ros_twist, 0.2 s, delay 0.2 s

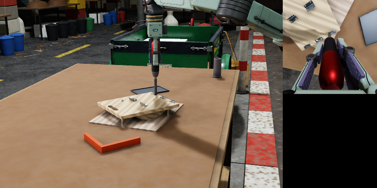R 748 58 185, -1 -1 -100, 31 -95 1, 29. Base. Camera 386 1511 483, 27 -92 -28, -96 -27 -2

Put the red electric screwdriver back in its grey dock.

twist: {linear: {x: 0.000, y: 0.000, z: 0.000}, angular: {x: 0.00, y: 0.00, z: 0.00}}
gripper: {position: 0.015}
cmd_vel: {linear: {x: 0.000, y: 0.000}, angular: {z: 0.00}}
